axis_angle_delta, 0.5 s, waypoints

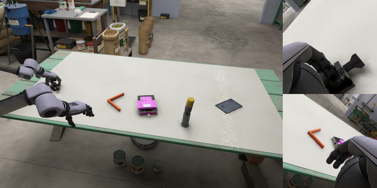R 418 -271 172, 13 11 -99, 75 64 17, 66, tips 14 6 124, 24 87 125, 5 87 125, -14 88 122, -37 87 110. L 265 317 15, 0 0 -100, -93 -36 0, 42, tips 15 -18 125, 23 -75 126, 5 -75 125, -11 -40 66, -27 -38 60. Base. Camera 459 -1042 827, 27 77 -58, 95 -32 1

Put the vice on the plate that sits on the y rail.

right gripper: 6.6; thumb: 0.0 0.0 0.0; index: 0.0 0.0 0.0; middle: 0.0 0.1 0.0; ring: 0.0 0.0 0.0; little: 0.0 0.0 0.0
left gripper: 1.8; thumb: 0.1 -1.7 -0.3; index: -0.1 1.2 -0.2; middle: 0.0 1.2 -0.2; ring: 0.0 0.0 -0.2; little: 0.0 0.0 -0.1
base: 0.0 0.0 0.0
